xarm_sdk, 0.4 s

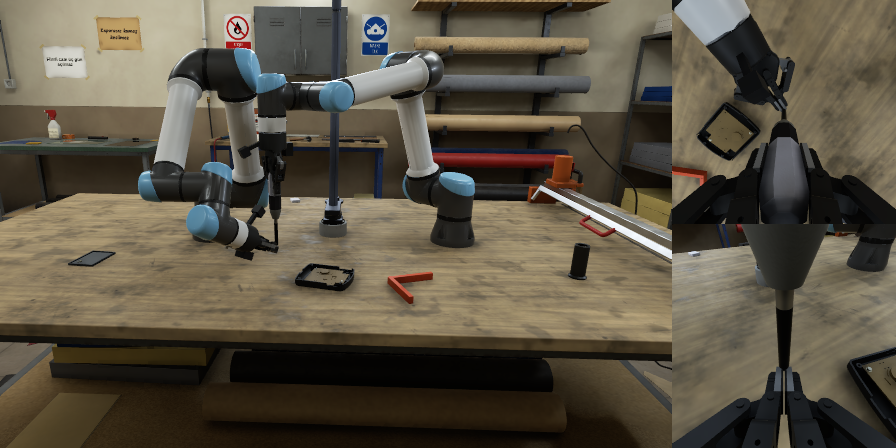R 359 -163 827, -75 45 -49, 51 86 0, 1. L 340 -152 1005, -1 0 -100, -86 -50 1, 31. Camera 1589 66 1260, -96 -3 -28, -4 100 1
right.set_servo_cartesian([359.3, -163.0, 827.0, 179.7, -60.9, 149.7])
right.set_gripper_position(15)
left.set_servo_cartesian([340.3, -152.1, 1004.8, 179.6, 0.3, -59.7])
left.set_gripper_position(312)

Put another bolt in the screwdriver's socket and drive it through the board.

right.set_servo_cartesian([359.3, -163.0, 827.0, 179.6, -60.9, 149.7])
right.set_gripper_position(164)
left.set_servo_cartesian([340.4, -152.4, 1005.1, 179.4, -0.2, -59.7])
left.set_gripper_position(217)
